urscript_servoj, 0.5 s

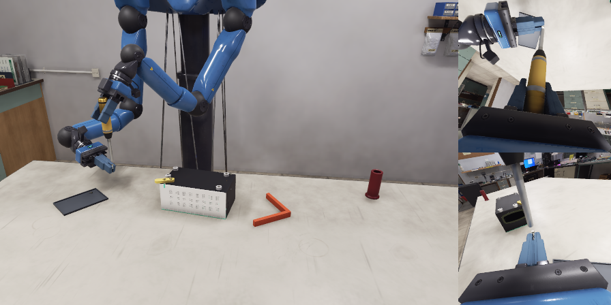R joints 23 4 88 73 -88 92, 520 -170 103, 42 86 -30, 90 -44 0, 3. L joints -42 29 106 -4 -96 5, 540 -171 289, 51 -36 -78, 58 82 0, 34. Torso joints 657. Base. Camera 1505 341 609, -91 -10 -39, -11 99 1
servoj([0.3980, 0.0624, 1.5296, 1.2671, -1.5377, 1.6018]) # right
rq_move(248) # right
servoj([-0.7267, 0.5144, 1.8505, -0.0770, -1.6832, 0.0787]) # left
rq_move(163) # left
set_torso([0.657])
set_base([0.000, 0.000, 0.0000])

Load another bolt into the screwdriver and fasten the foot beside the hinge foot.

servoj([0.3984, 0.0616, 1.5302, 1.2678, -1.5377, 1.6012]) # right
rq_move(239) # right
servoj([-0.7267, 0.4891, 1.8412, -0.0768, -1.6492, 0.0809]) # left
rq_move(189) # left
set_base([0.000, 0.000, 0.0002])
